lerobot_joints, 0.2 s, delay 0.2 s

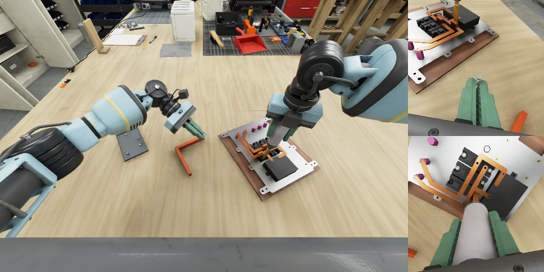R joints 118 48 -86 111 -89 94 85, 477 -219 173, 0 -1 -100, -37 -93 0, 36. L joints 94 20 -73 63 -55 80 -88, 527 9 104, -43 -74 -52, -86 51 -1, 3. Torso joints 391. Base. Head 0 52. Camera 194 0 527, 61 0 -79, 0 -100 0
{"right_j1.pos": 117.7, "right_j2.pos": 47.8, "right_j3.pos": -86.3, "right_j4.pos": 111.0, "right_j5.pos": -88.9, "right_j6.pos": 93.5, "right_j7.pos": 84.8, "right_grip.pos": 33, "left_j1.pos": 94.1, "left_j2.pos": 20.1, "left_j3.pos": -72.8, "left_j4.pos": 63.2, "left_j5.pos": -55.2, "left_j6.pos": 79.7, "left_j7.pos": -88.0, "left_grip.pos": 2, "t1.pos": 391.0, "forward.pos": 0.0, "left.pos": 0.0, "turn_left.pos": 0.0, "pan.pos": 0.0, "tilt.pos": 52.1}

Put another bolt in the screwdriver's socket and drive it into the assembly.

{"right_j1.pos": 117.3, "right_j2.pos": 47.9, "right_j3.pos": -86.5, "right_j4.pos": 111.0, "right_j5.pos": -89.3, "right_j6.pos": 93.0, "right_j7.pos": 84.8, "right_grip.pos": 18, "left_j1.pos": 94.2, "left_j2.pos": 20.0, "left_j3.pos": -72.8, "left_j4.pos": 63.1, "left_j5.pos": -55.2, "left_j6.pos": 79.8, "left_j7.pos": -88.0, "left_grip.pos": 0, "t1.pos": 390.9, "forward.pos": 0.1, "left.pos": -0.2, "turn_left.pos": 0.0, "pan.pos": -0.1, "tilt.pos": 52.1}
